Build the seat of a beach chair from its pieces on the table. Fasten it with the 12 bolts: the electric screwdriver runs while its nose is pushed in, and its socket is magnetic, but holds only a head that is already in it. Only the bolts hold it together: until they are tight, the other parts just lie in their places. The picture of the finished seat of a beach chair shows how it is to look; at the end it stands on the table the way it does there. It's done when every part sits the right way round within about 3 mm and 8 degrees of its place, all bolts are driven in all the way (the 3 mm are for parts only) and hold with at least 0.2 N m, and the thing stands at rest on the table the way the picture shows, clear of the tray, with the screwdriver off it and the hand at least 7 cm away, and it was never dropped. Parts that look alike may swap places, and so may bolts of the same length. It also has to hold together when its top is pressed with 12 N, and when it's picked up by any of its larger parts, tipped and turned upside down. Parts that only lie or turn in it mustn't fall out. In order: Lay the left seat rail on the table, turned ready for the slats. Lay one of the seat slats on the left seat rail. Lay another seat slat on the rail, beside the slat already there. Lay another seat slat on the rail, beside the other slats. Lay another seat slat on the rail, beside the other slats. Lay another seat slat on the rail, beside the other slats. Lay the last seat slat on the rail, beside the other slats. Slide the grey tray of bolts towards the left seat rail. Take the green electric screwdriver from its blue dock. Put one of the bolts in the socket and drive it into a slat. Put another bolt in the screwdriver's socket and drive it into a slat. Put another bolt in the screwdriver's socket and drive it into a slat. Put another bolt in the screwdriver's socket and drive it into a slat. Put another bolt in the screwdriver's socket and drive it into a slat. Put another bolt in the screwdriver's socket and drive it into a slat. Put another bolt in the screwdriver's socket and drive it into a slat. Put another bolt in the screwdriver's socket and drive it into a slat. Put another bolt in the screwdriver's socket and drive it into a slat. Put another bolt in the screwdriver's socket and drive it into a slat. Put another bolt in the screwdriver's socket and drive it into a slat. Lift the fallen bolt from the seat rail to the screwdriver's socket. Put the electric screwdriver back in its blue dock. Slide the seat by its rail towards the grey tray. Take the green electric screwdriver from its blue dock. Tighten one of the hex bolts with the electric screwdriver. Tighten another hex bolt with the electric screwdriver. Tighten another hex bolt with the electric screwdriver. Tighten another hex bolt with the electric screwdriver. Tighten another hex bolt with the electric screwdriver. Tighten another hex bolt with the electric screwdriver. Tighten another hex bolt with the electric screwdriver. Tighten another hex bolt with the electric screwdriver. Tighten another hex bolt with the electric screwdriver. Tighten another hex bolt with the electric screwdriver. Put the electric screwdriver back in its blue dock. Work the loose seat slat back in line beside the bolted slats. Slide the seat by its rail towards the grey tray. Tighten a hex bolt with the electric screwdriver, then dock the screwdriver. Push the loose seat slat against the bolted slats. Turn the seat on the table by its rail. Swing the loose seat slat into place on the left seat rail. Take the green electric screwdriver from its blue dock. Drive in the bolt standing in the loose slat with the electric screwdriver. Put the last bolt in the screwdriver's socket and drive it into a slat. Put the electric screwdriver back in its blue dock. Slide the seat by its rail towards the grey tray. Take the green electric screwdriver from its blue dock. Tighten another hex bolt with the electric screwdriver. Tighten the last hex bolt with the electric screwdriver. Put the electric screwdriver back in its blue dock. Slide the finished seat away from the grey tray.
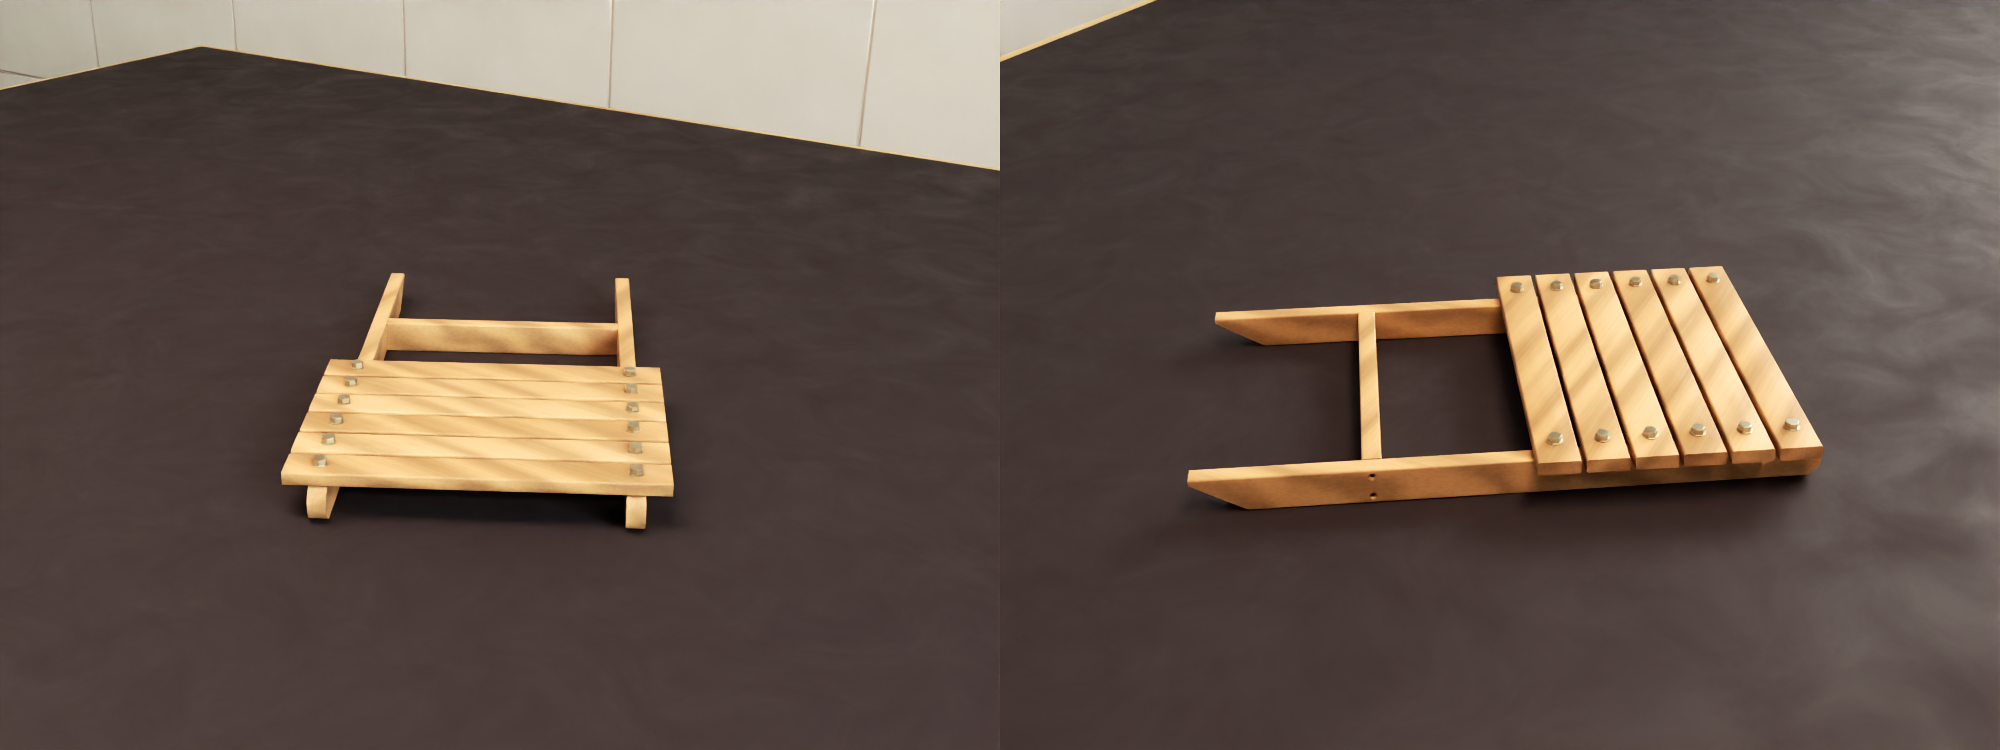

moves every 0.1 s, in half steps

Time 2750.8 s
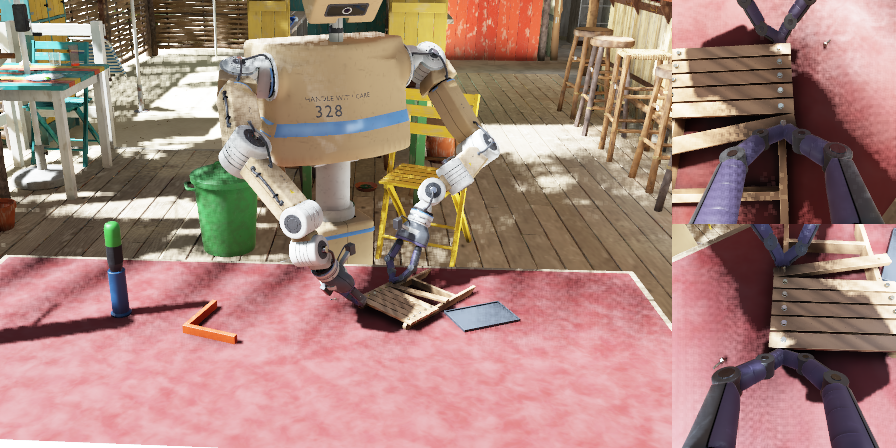C522 R515704627546576546570500429000t500495643i500502642e452614629 L539702652461583460429501571000t500505645i500495645e598639724

hold
R519496521 L482502485
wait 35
L482502485
hold
hold
hold
hold
hold
hold
hold
hold
hold
hold
hold
hold
hold
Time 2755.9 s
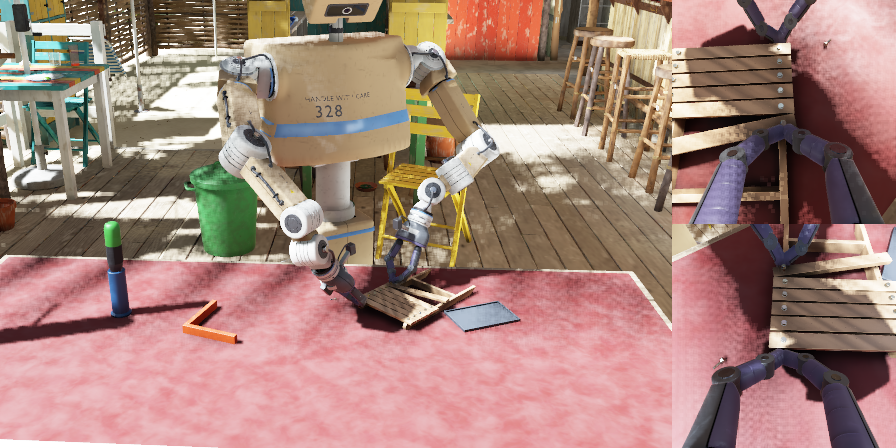C522 R515704627546576545570500429000t500495643i500502642e452613629 L539702651461583461429500571000t500505645i500496645e598639724

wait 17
L480502486
R520496523 L480500486
L479500484
L478500485496500505500
R521494525
hold
R524496525
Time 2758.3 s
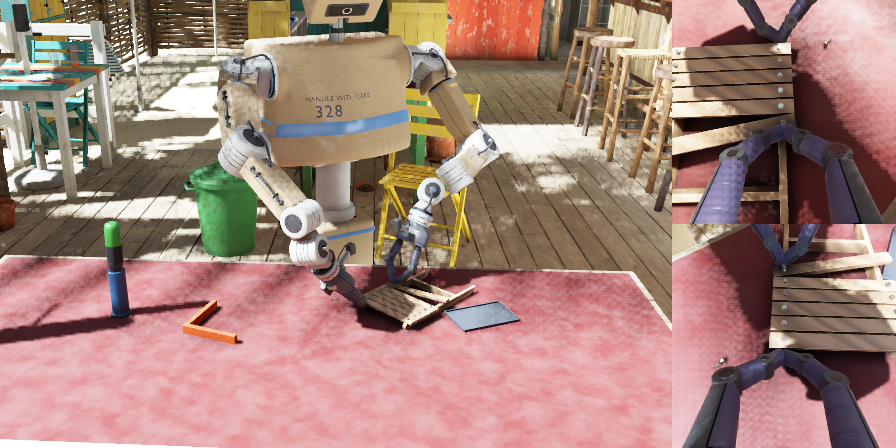C522 R515704627546577545570500429000t500495642i500502642e451613629 L539702651461583461429500571000t500505645i500495645e598639724

L477500484
L477498484
R527496526
L474496483
R526496529
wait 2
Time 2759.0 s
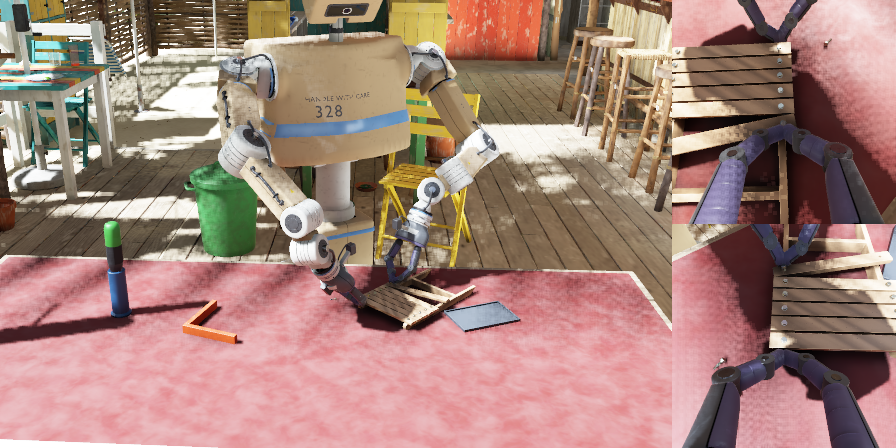C522 R515704627546577545570500429000t500496642i500502642e451613629 L539702651462584461429500570000t500505645i500495645e598639723

hold
hold
hold
hold
hold
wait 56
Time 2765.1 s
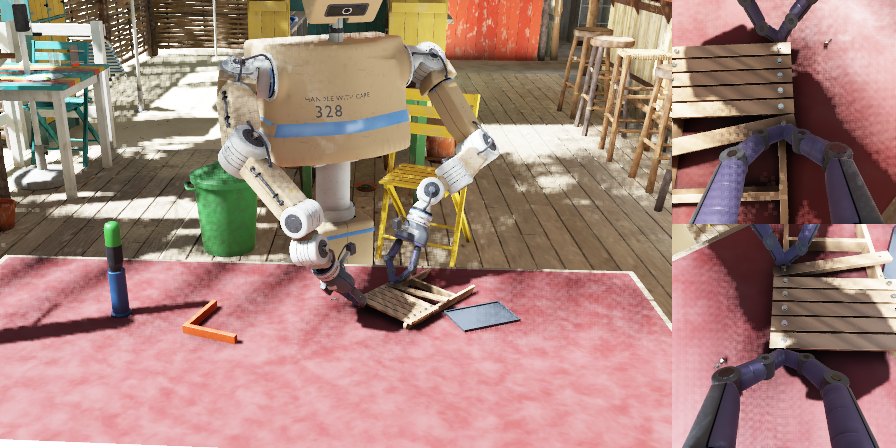C522 R515704627546577545570500429000t500496642i500502643e451613629 L539702651462584461429500570000t500505645i500495645e598639723

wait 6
R525496527 L477496484
R524494525 L478496485
R523494524 L481496488
R520496523 L482496489
R516496521 L483496491
R515496519 L485496495
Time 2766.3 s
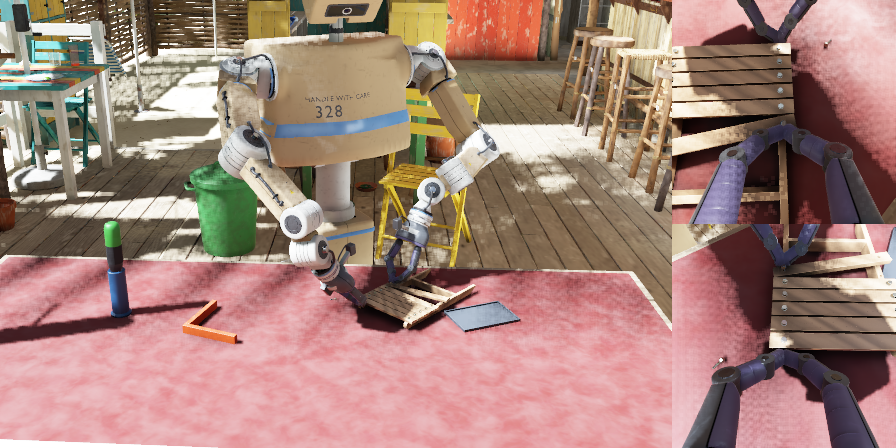C522 R515704627546576546570500429000t500496642i500502643e452613629 L539702651461583461429500570000t500505645i500495645e598639724

R514496517 L488496495
R512496516 L489496497
R511496515 L492496498
R508496514 L493496500
R506496510 L497494502
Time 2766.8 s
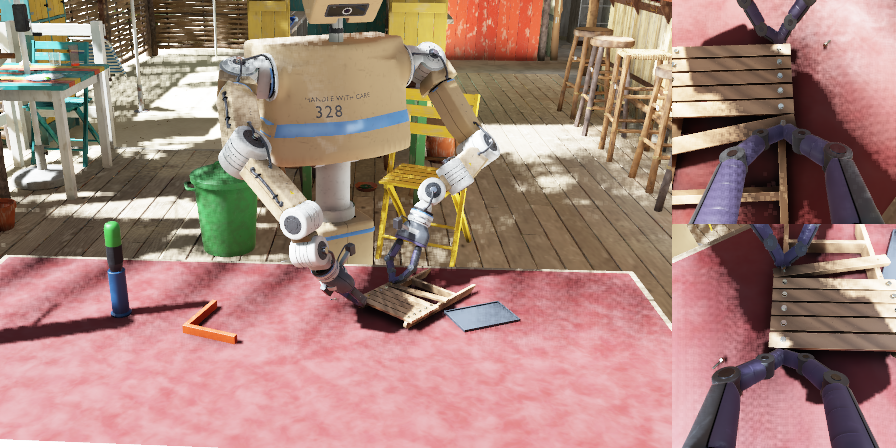C522 R515704627546575546571500429000t500495643i500502642e452614629 L539702652461583460429500570000t500505645i500495645e599640725

L498494504
R503498505
R499498503t500519489 L498496501
hold
L501496502
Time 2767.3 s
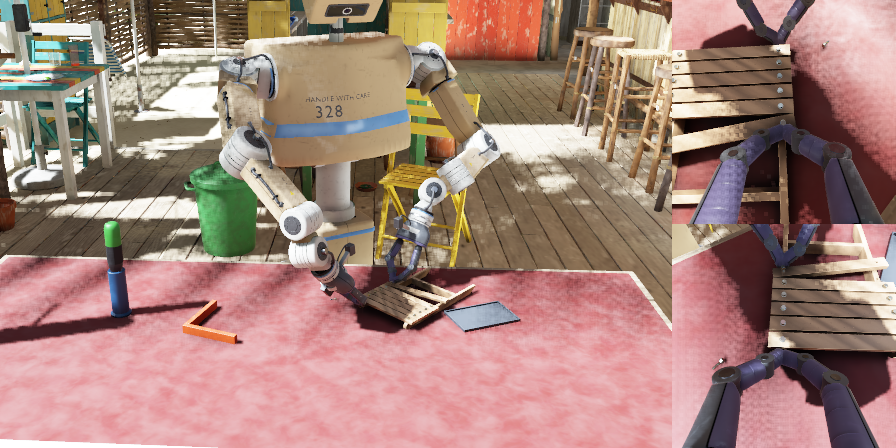C522 R515704627547575547571500430000t500495643i500501642e452614629 L539702652460582459429500571000t500504645i500496645e599640726

hold
hold
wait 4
R499494503 L499494503
R494480497 L504482507
R488464491 L509470511
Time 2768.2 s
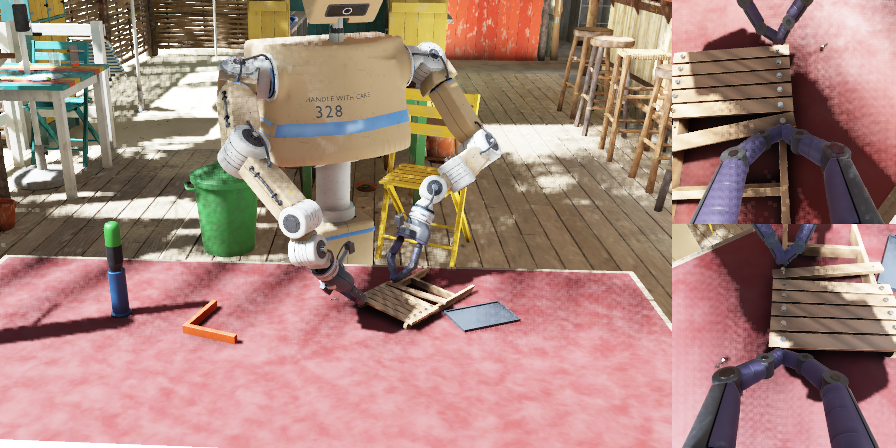C522 R514702626547575547571500430000t500494643i500501642e451613629 L539699653459582459429500571000t500503644i500496645e600640726

R487452494i500475483 L509464511e518484494
R492450498 L507462508
R495454499 L503462505
R496466500 L502468503
L502480503
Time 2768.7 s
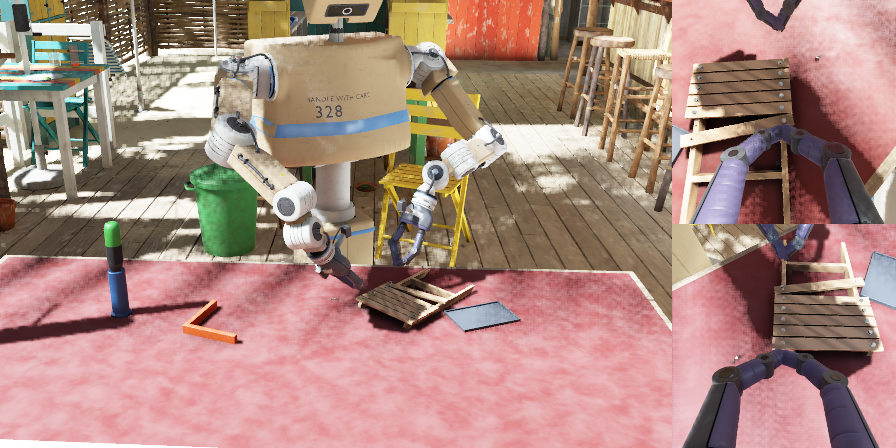C522 R512692624547575546571499429000t500494643i500501642e445606626 L541691654460582459429500571000t500503644i500496645e603637725

R499492503
hold
hold
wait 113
R499490503t500518490i500476485 L501492502499504498500t500480488i500532479
R495472503498500504500i500477485 L504478502497514490500t500489493i500520488
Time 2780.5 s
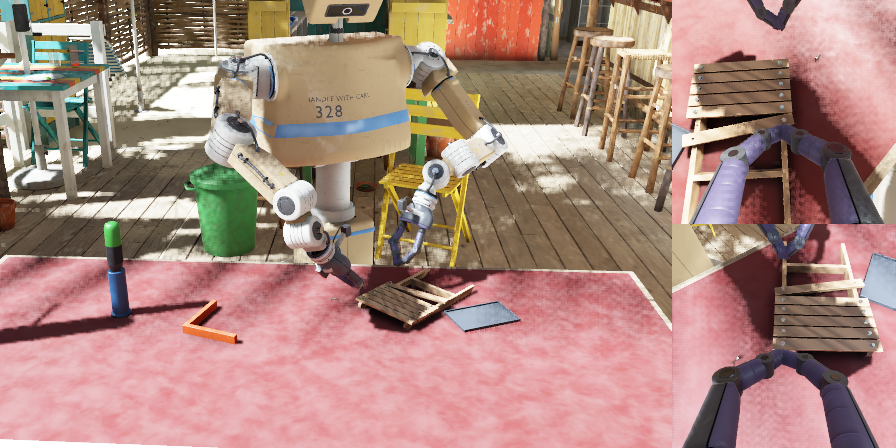C522 R512691624547575547571500430000t500494644i500501642e445606625 L541690654459582459430501571000t500503644i500496645e604636725

R487454505492500509500t500517490i500478486e480456489 L508466507492528482500t500503499i500501497
R469446514480500521500t500517490 L522462517486544471500t500518502i500484501
R451444519466500533500t500517491i500478487 L534466527484558465500t500511502i500489502
R438446524457498546500 L539476531485566462500t500519501i500480502e532442479
R429450525451498551500i500479487 L542482529485570462500t500506500i500491501e535434480
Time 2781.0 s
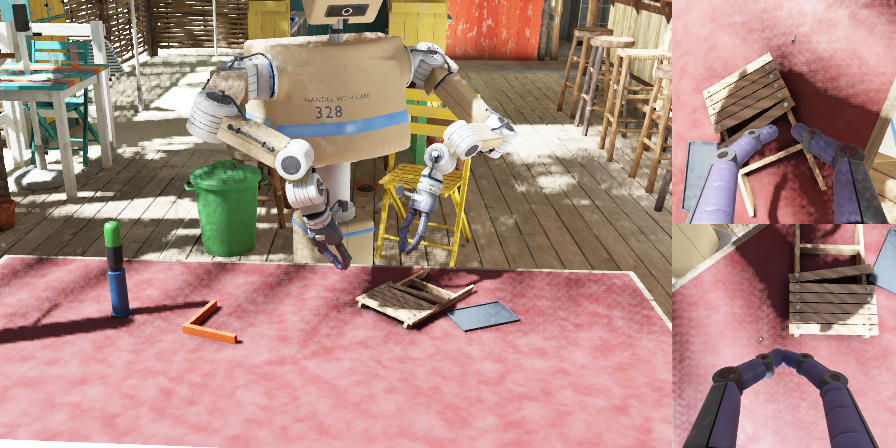C522 R503679627528592528571500430000t500494644i500501643e436590623 L547683658465587465468524592017t500518646i500484647e609626720

R431460521455500547500i500478487 L541488527486570464500t500516500i500483500e533430481
R440470516464500537500 L538490526489570465500t500505500i500494500
R454478513476500526500 L535490524490570467500t500515500i500484500e517438481
R467484510486500515500 L533492525491572468500t500505500i500494500
R483492507493500508500 L532492523492572470500t500516500i500484500e512444484
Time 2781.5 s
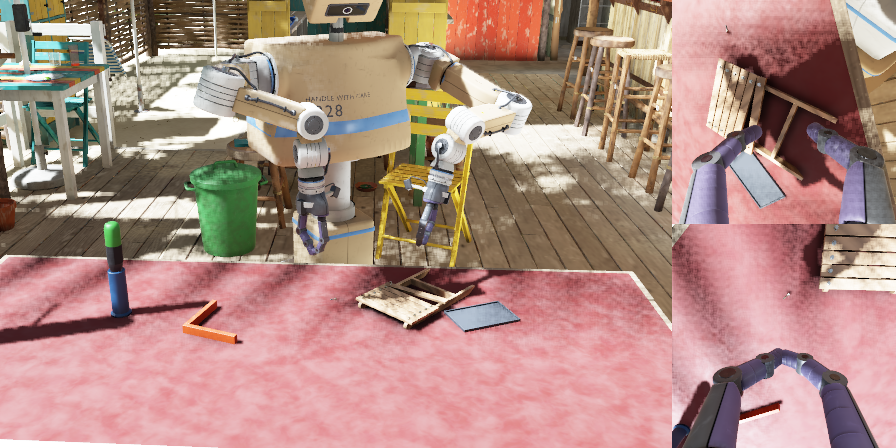C522 R489673630502600501571499430000t500494644i500501643e440579623 L556681664473593473530535589049t500533646i500468647e616610716

L530492524495574471500t500505500i500494500e507444484
R499498503 L532492523496574472500t500515500i500484500
L532492523497574474500t500505500i500494500e502458487
L531492526498574476500t500516500i500484500e502452487
L532490528500576477500t500506500i500493500
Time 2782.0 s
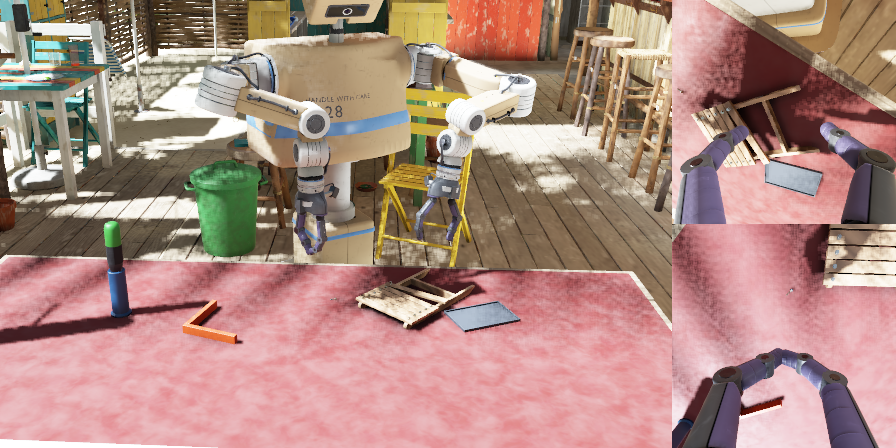C522 R487672630500600499571500430000t500494644i500501643e441579623 L566680671484597484589522540082t500550646i500452647e618598713

L532492528501576478500t500512499i500487499
L534494527502576480500
L537494527503576482500t500506500e499456494
L542492529506576483500
L546492531507574484500
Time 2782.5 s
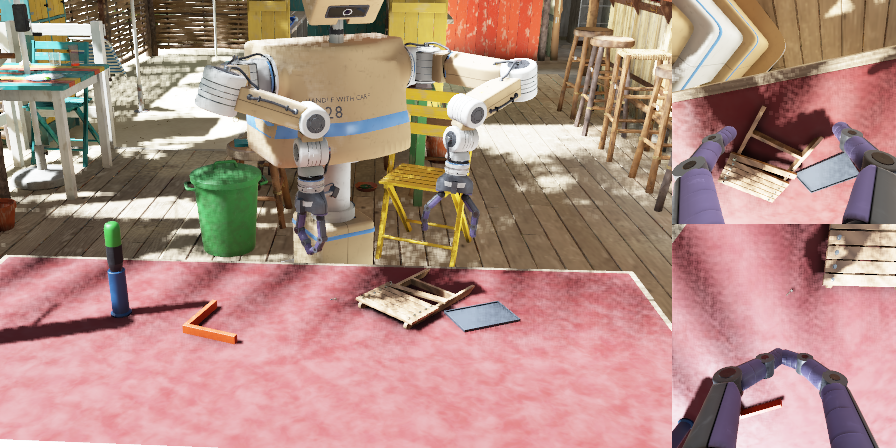C522 R488672630500600499571500430000t500494644i500501643e441579623 L576679678494600494596505472106t500562646i500439646e618588713

L544492532506566487500
L539494528507552492500
L529494522506534494500e507484508
L514496513502516496500
hold
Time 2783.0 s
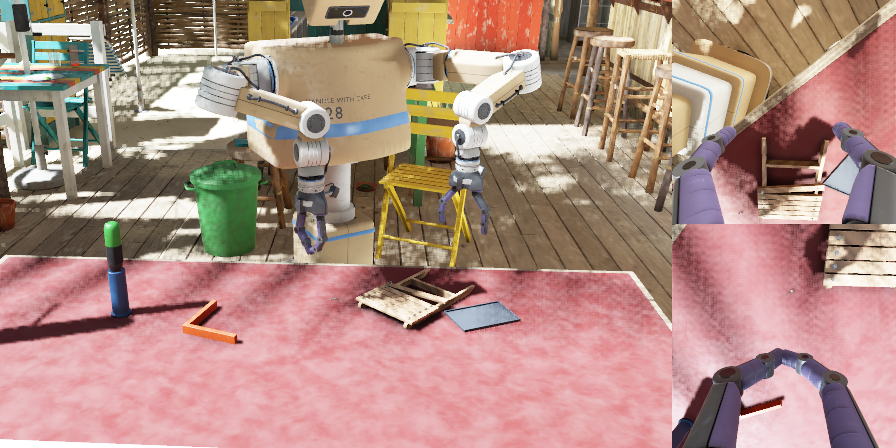C522 R488672630500600499571500430000t500494644i500501643e441579623 L584678684500600500577500437106t500562646i500439646e621584715

hold
hold
hold
B500500498
B500502490
B501504477
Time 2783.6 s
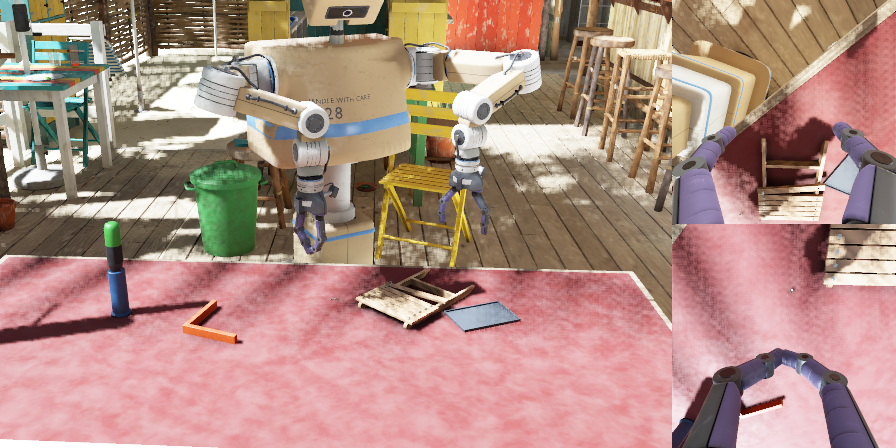C522 R487672630500600499570500429000t500494644i500501643e440579624 L584678684500600500577500436106t500562646i500439646e621584714

B502506464
B502508452
B503510440
B503511432
B504512425
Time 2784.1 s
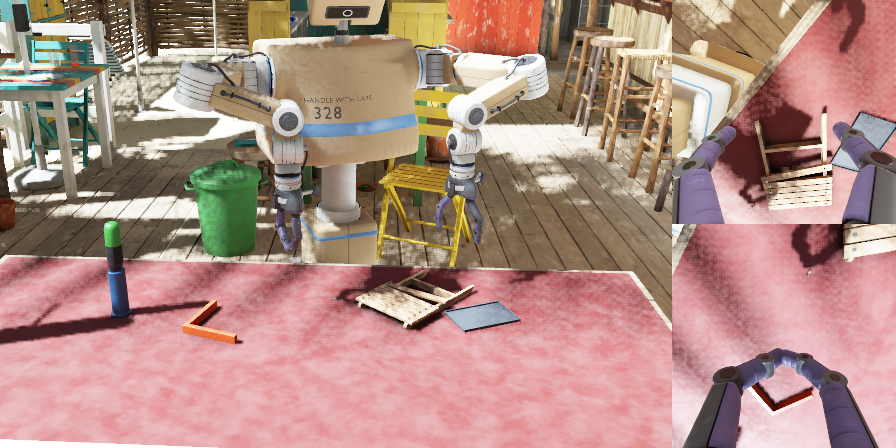C522 R473672635499600499556500417000t500494644i500501643e425579638 L578678670500600500564500423106t500562646i500439646e619584693

B504513422
B504513423
B504512423
B504511428
B503510436
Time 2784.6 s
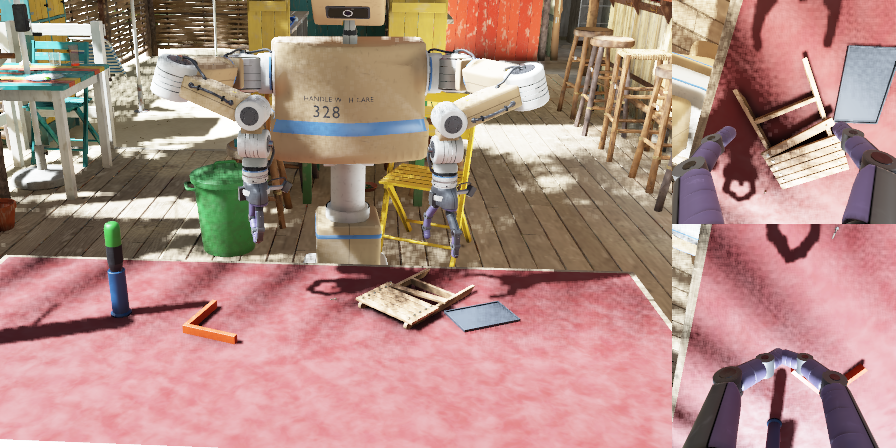C522 R453672647499600499531499405000t500494644i500501643e408579662 L564678651500600500540500409106t500562646i500439646e610584662

B502509445
B502508455
B502506468
B501503483
hold
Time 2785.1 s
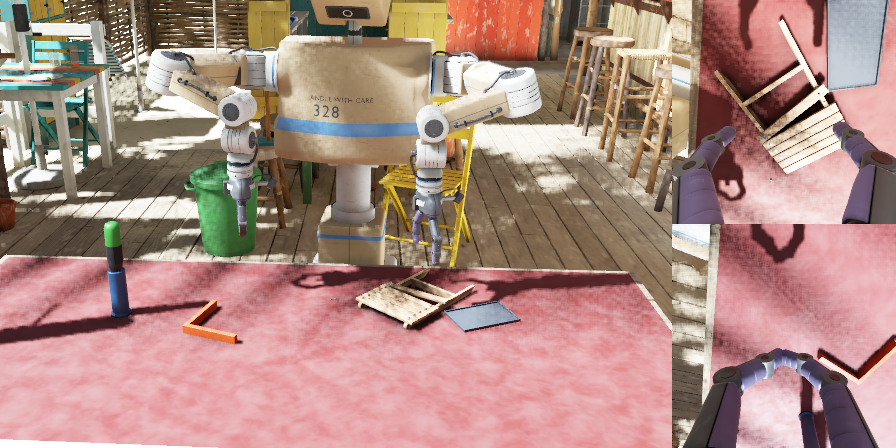C522 R445672655499600499517499402000t500494644i500501643e403579677 L555678644500600500527500404106t500562646i500439646e602584648

hold
hold
hold
hold
hold
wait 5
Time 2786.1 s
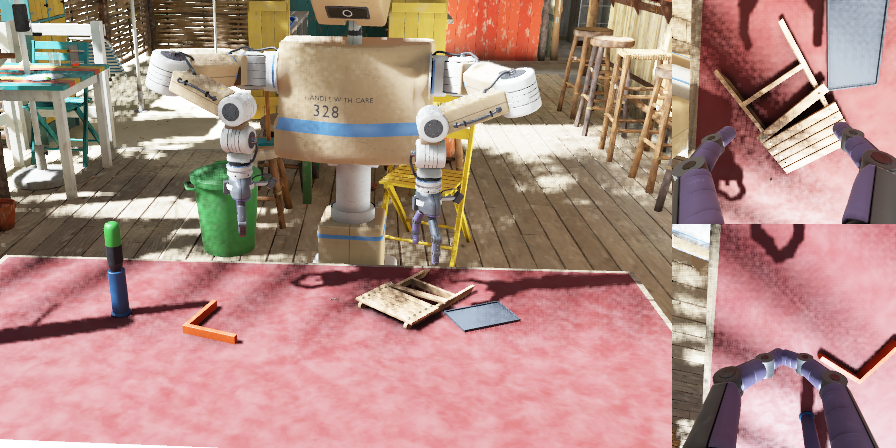C522 R445672655499600499517500402000t500494644i500501643e403579677 L555678644500600500527500404106t500562646i500439646e603584648

L499506503
L498526501
L497542499500502500500
L497550499
L497548502
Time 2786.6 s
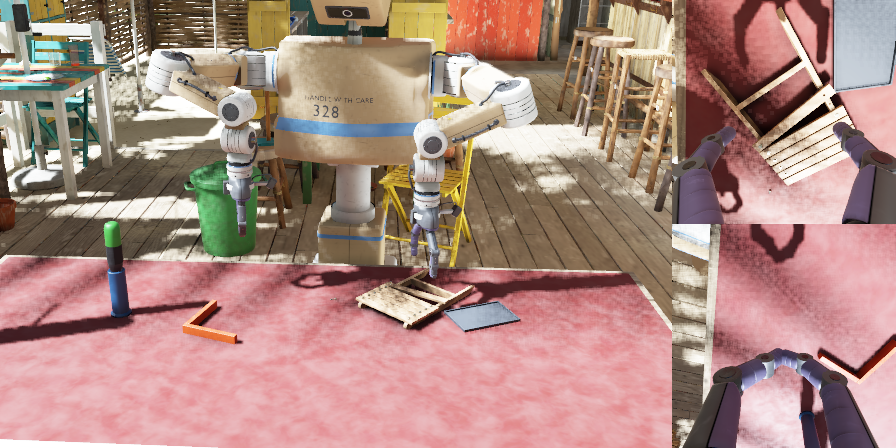C522 R445672655499600499517500402000t500494644i500501643e403579677 L554687643501600501526501403106t500562646i500439646e601590647

L498536501
L498522501
hold
L499500503
L499498503
hold
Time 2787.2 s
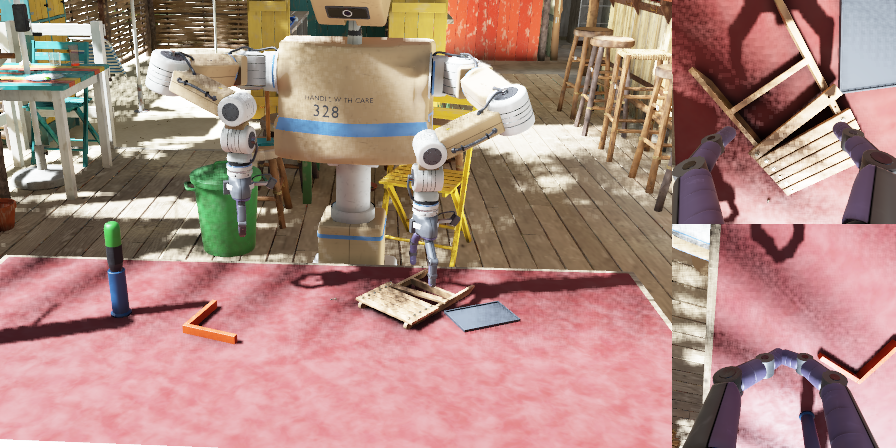C522 R445672655499600499517500402000t500494644i500501643e403579677 L554692643500600500526500403106t500562646i500439646e600594647

hold
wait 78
L501506502
L501524502
L501538502
L500546500
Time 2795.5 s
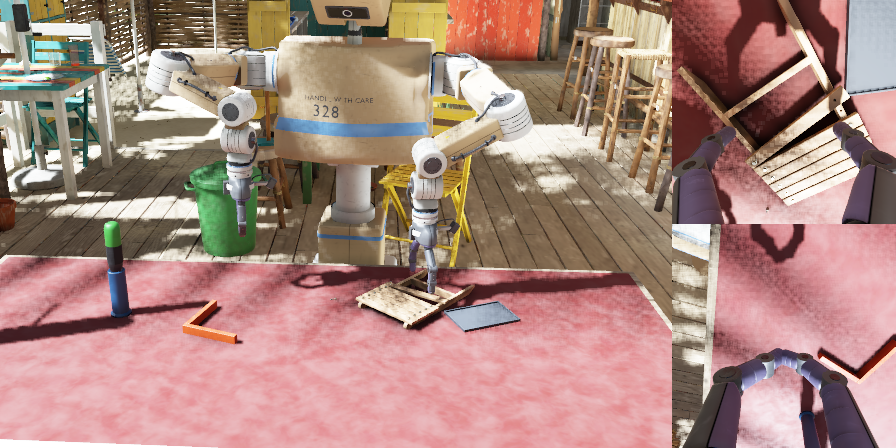C522 R445672655499600499517500402000t500494644i500501643e403579677 L554698643500600500526500403106t500562646i500439646e599597647

L500544500498502501500
L501536502
L499526503
hold
L501500502
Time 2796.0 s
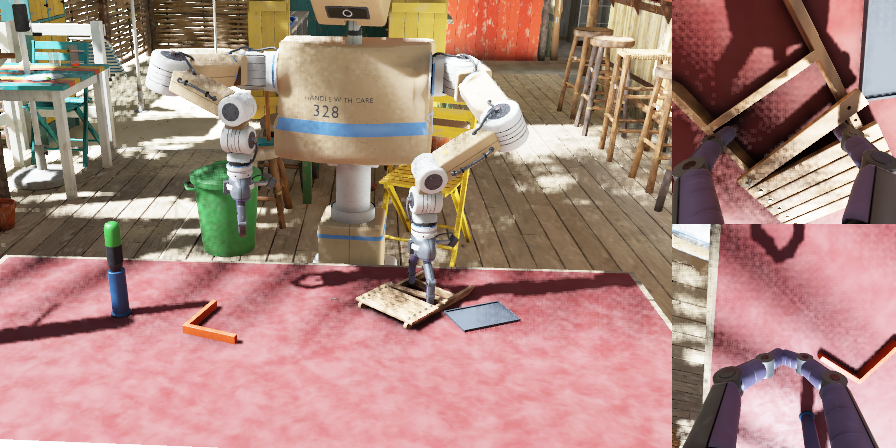C522 R445672655499600499517500402000t500494644i500501643e403579677 L554705643500600500525500403106t500562646i500439646e597603648

hold
hold
hold
Lt500503500i500497500
hold
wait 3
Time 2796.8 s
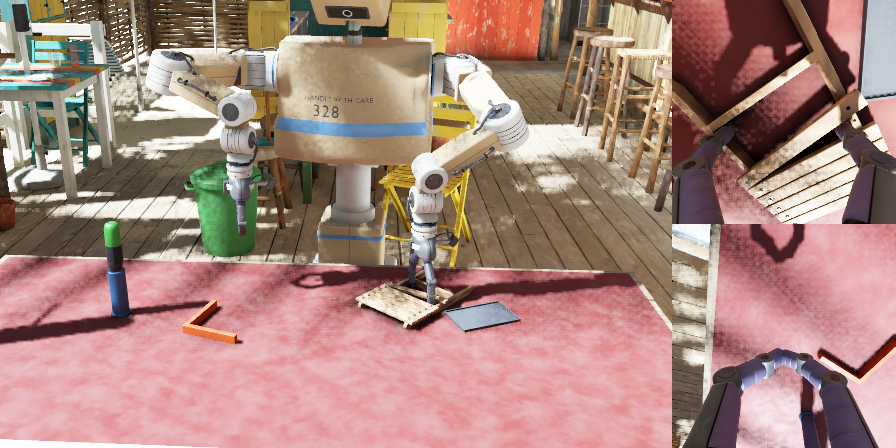C522 R445672655499600499517500402000t500494644i500501643e403579677 L554705643500600500525500403112t500564646i500436646e597603648

hold
Lt500505499i500496500
Lt500506499
Lt500506499
hold
Lt500505499
Li500496499
Lt500506498i500495499
hold
Li500494499
hold
Lt500507497i500493498
hold
Lt500508498i500493498
Lt500509498i500492498
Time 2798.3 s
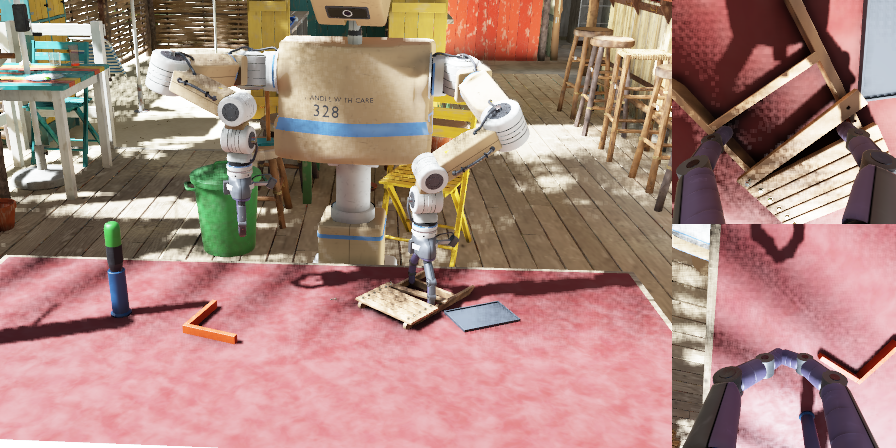C522 R445672655499600499517500402000t500494644i500501643e403579677 L554705643500600500525500403115t500566646i500435648e597603648

L499500505500502500500i500492497
L501500509500504500500i500491497
L498500513500506500500i500490496
L498500513500508500500i500488496
L496500514499514498500i500487496
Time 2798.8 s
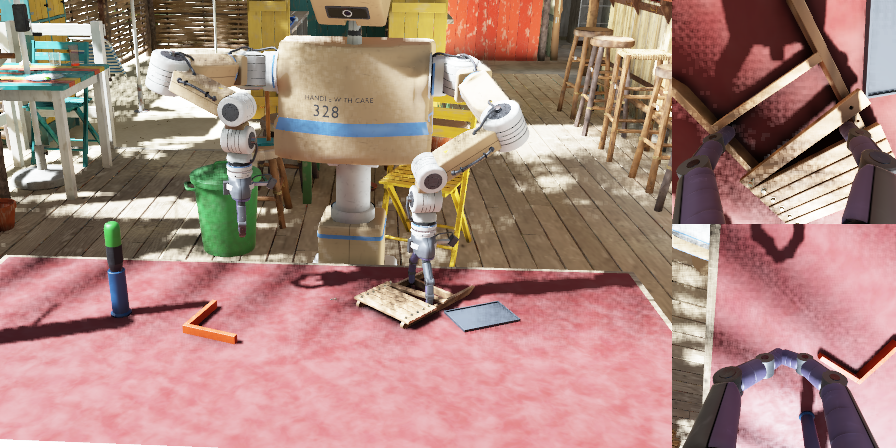C522 R445672655499600499517500402000t500494644i500501643e403579677 L553705644500600501521501402115t500569646i500437648e597603648

L496500514497518499500i500486496
L498500513497520499500i500485495
L500502512500520500500i500484495
L502500511500520500500i500484494e491494496
L502500511499522498500i500483494
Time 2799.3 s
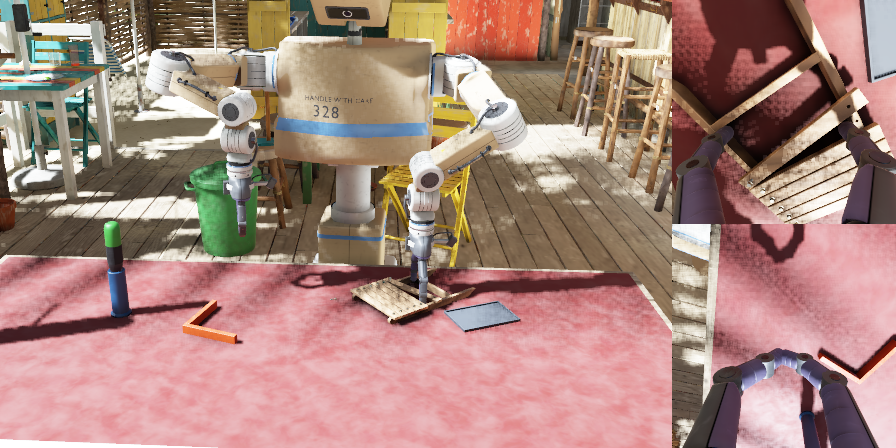C522 R445672655499600499517500402000t500494644i500501643e403579677 L552705646500600500506500400116t500568646i500436648e596602648

L501500509499522498500t500506498i500485495
L498500508500522500500i500484495
L499500510500522500500i500485494
L499498510500522500500t500508497i500484494
L501500509500520500500
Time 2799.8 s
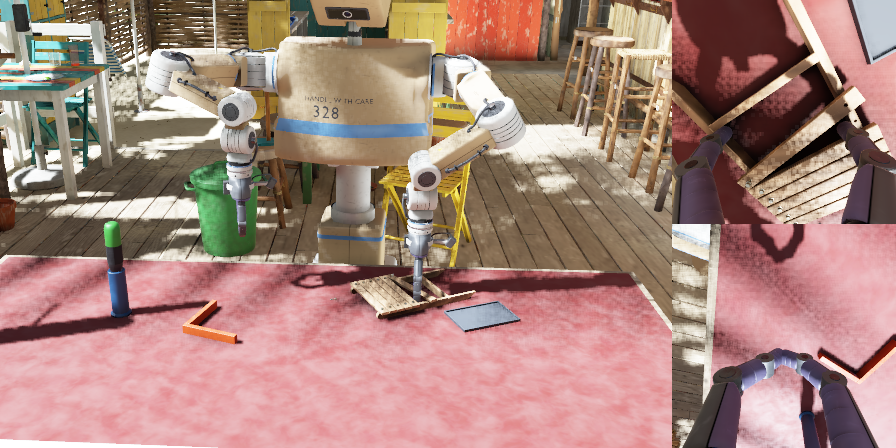C522 R445672655499600499517500402000t500494644i500501643e403579677 L552705648500600500487500401116t500567646i500434647e595601647

L498500508500520500500t500509497
L498498508500520500500i500484494
L498498508500520500500
L498500508500520500500i500483494
L498500508500520500500
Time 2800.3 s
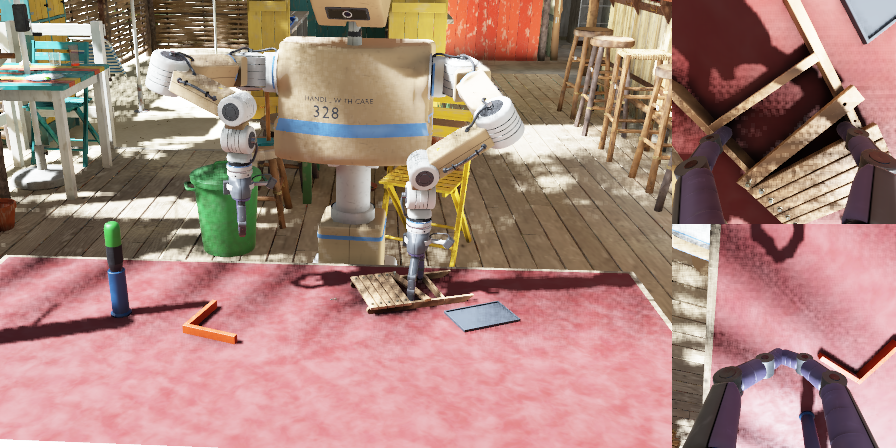C522 R445672655499600499517500402000t500494644i500501643e403579677 L552705649500600500472500404116t500566646i500434647e594601647

L499500510500520500500
L498500513500520500500t500510497i500483493
L498500513500522500500
L498500513500520500500i500482493
L497500511500516500500
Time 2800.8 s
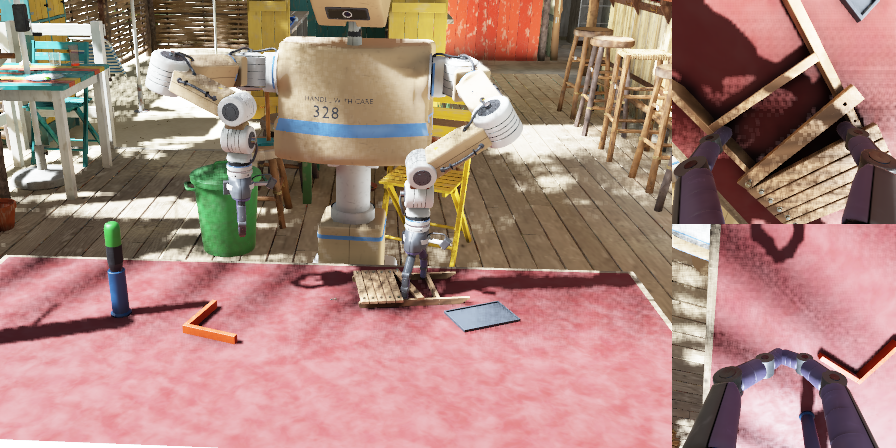C522 R445672655499600499517500402000t500494644i500501643e403579677 L551705652500600500455500411116t500566646i500434647e593600647

L497500511500510500500
L497500511500508500500i500481493
L497500511500508500500
L499500510
Li500480493
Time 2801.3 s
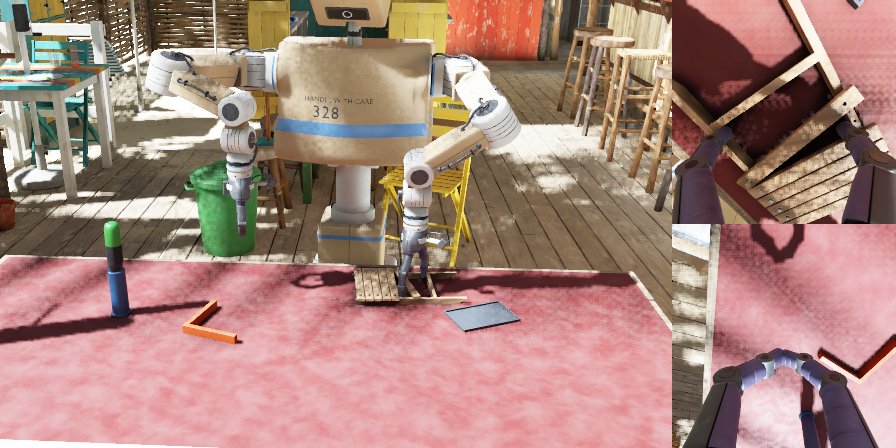C522 R445672655499600499517500402000t500494644i500501643e403579677 L550705653501600500450500413116t500566646i500434647e591600647

Li500480492
hold
Lt500508497i500482492
Lt500498499i500498498
Lt500496500i500502499
Lt500496500i500504500
Lt500495501i500509502
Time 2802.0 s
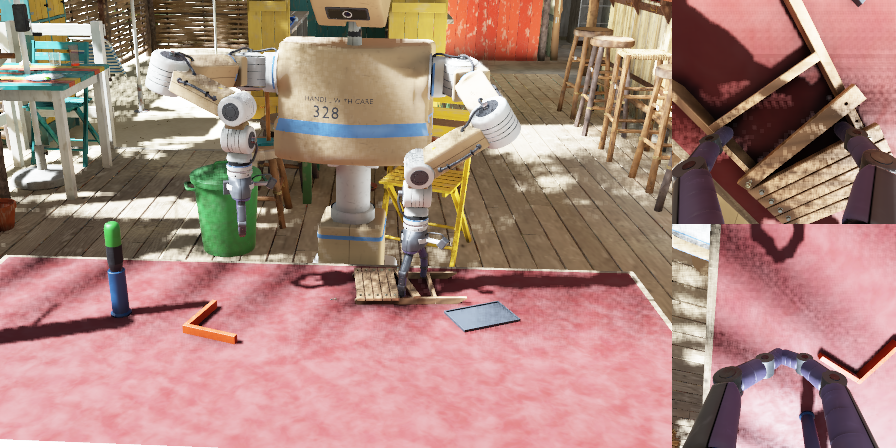C522 R445672655499600499517500402000t500494644i500501643e403579677 L550705653501600500450500414111t500563646i500436646e591601647

Lt500486502i500523503
Lt500477502i500535501
Li500530499
Lt500511498i500484497
Lt500520497i500473498
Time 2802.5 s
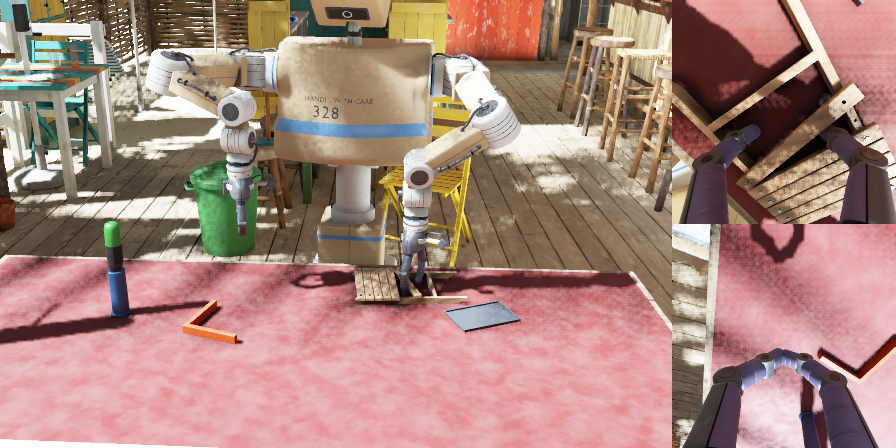C522 R445672655499600499517500402000t500494644i500501643e403579677 L550705653500600500450500414076t500551648i500458648e591601647

L501490502t500520497
L500470504t500506499
L499450505
L500438504
L502438503e505452497
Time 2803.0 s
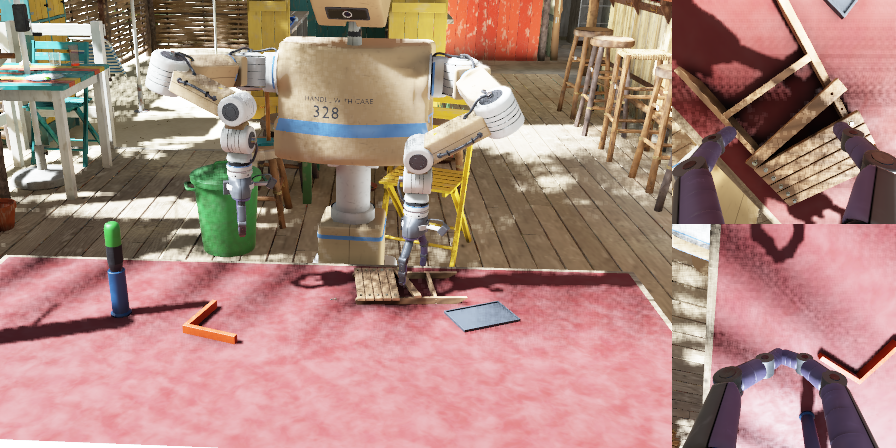C522 R445672655499600499517500402000t500494644i500501643e403579677 L550695654500600499450500413106t500562646i500439646e593595646

L501450502
L501466502
L501482502
hold
hold
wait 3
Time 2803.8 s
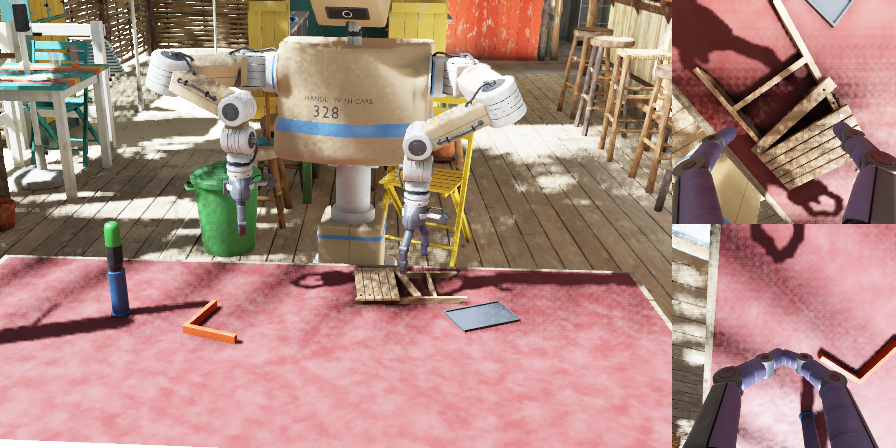C522 R445672655499600499517500402000t500494644i500501643e403579677 L550689654500600500450500413106t500562646i500439646e593589646

hold
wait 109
R509498504499502498500t500516491i500480488 L501496497501506502500t500488500i500510500
R531502510498504492500t500508495i500490494 L499494487502518503500t500492501i500509502
R557508515497508483500t500494500i500508501 L499494475503534505500t500486501i500520502
R582514522495514471500t500486502i500519504 L502498467503552505500t500479499i500533498
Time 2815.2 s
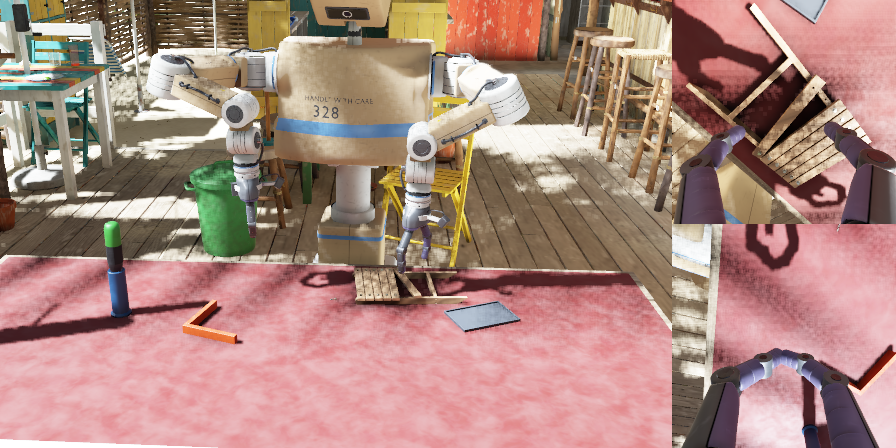C522 R453674657507600498513497401000t500491644i500503643e403581676 L550689650498600502435500424080t500550647i500453648e595588646

R597518527493518460500t500489502i500517504 L501500465502564508500t500479498i500531496
R604520532494520453500t500485502i500519503e473558518 L501504465502572511500t500473494i500536489
R604520532495522447500t500492500i500510501 L501510469502570511500t500479495i500523492
R603518530495524443500t500487500i500514500 L500518477502558511500t500471491i500529487
R599520528497524444500t500494500i500507500 L500524488501540509500t500476492i500522490
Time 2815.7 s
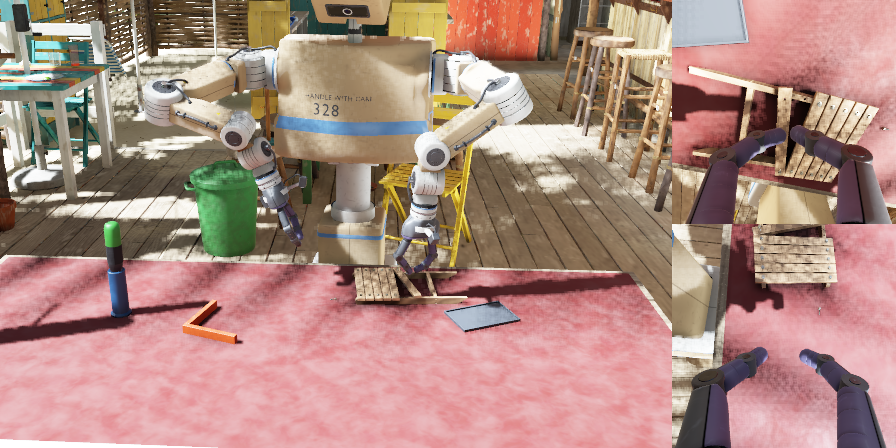C522 R481679664547587488491491401039t500472646i500527647e398597681 L550692642492599507405495470000t500510639i500498636e597587647

R598524526500520444500t500487500i500513500e484596540 L498524497499522505500t500482494i500518493
R597532525500518449500t500494500i500507500 L500520500t500510506i500483510
R590538520501514458500t500489500i500511500 L501510502t500511506
R585544515500510468500 L501500502500500500500
R571550507499506482500t500495500
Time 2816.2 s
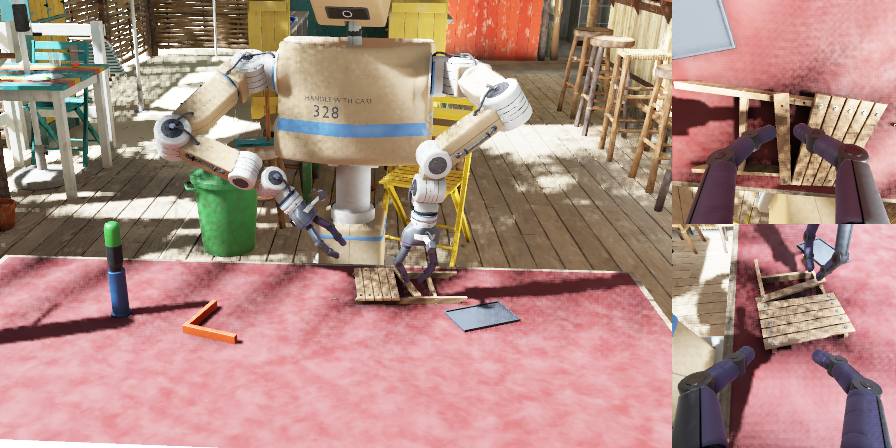C522 R505689669573566482477499403064t500459646i500540647e400622688 L550696642491599507403493477019t500519646i500483646e597591646

R554550501
R536542498
R522530501e526518497
R508512502
R501502502
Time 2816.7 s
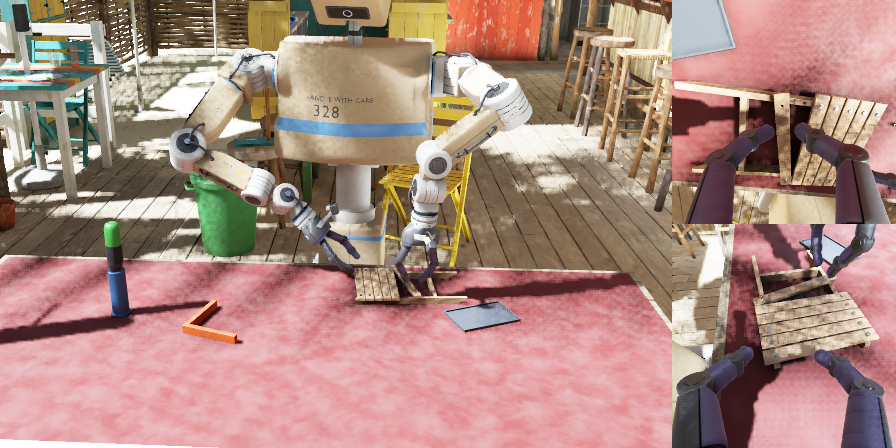C522 R512697668574565482476499403066t500458646i500541647e408630688 L550696642491599507403493477021t500520646i500482646e596591646

hold
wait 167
R501500502 L499500503
R501512502 L500510500
R500524500t500501500i500499500 L500520500
R500528500t500508499i500488499 L501524502
